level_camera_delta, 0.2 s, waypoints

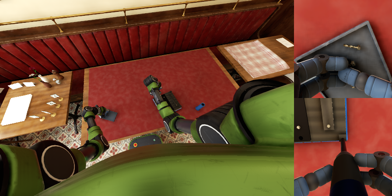R 80 833 474, -2 100 -2, -88 -2 -47, 18, tips 0 -17 126, 12 21 130, -12 16 129. L -419 976 295, 1 100 0, 75 0 66, 0, tips 0 3 127, 12 -3 129, -12 -1 129. Base. Camera 1738, 0 89 45, 100 0 0

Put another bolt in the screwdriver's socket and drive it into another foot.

R501511499500500500486t500516490i500482492m500488494 L500489501500499500500t500491494i500508496m500507496 B500500500
